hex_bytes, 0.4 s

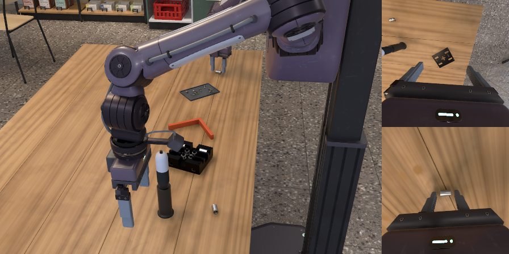R 106 872 1879, 0 100 0, 89 0 -46, 45. L -124 594 669, 0 100 0, -17 0 -99, 110. Base. Camera 896, -1 53 85, 100 3 0

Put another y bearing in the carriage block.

800800800800800800FEE800800800800800800000800800800
